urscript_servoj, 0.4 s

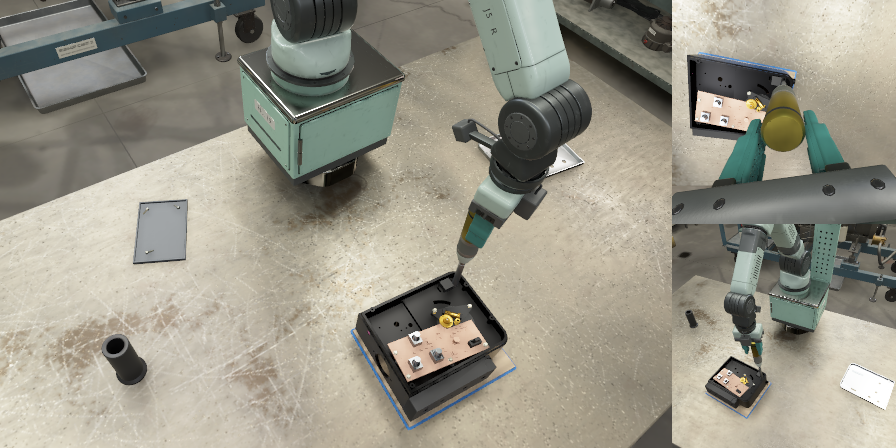R joints 6 29 8 107 1 46 -16, 451 -16 252, -4 8 -100, -26 96 9, 42. Camera 662 -489 829, -46 40 -80, 57 82 8
servoj([0.1116, 0.5077, 0.1344, 1.8704, 0.0214, 0.8114, -0.2710])
rq_move(142)

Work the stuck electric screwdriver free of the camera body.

servoj([0.1123, 0.5094, 0.1342, 1.8754, 0.0213, 0.8048, -0.2720])
